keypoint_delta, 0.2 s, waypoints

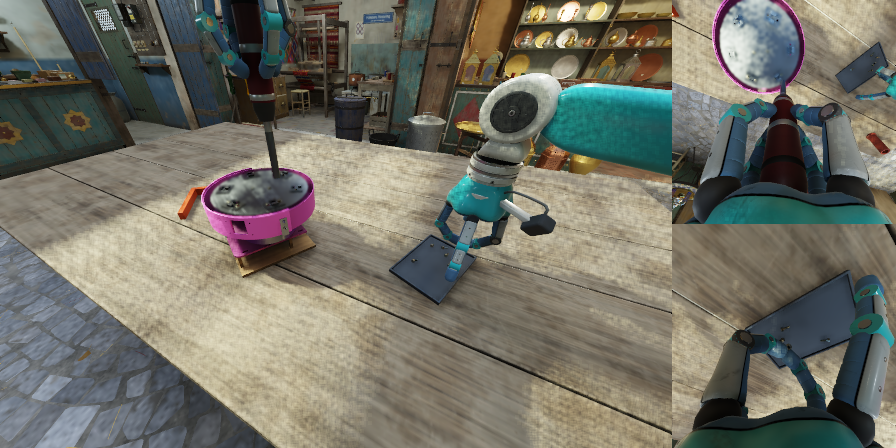R 215 262 291, 0 100 0, -84 0 54, 0, tips 0 -5 110, 86 0 116, 0 4 110, -87 0 115. L -90 8 313, 2 100 -3, 72 0 70, 23, tips 0 19 122, 20 0 122, 0 -18 122, -17 0 123. Base. Head 7 37. Camera 314, 0 60 80, 100 0 0

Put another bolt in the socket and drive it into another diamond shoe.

R478485484485499487509499513t500502498i499500501m500496497r501500501 L495484481521493486536500517t502478486i464497473m509534475r527497482 B499500500 E500500
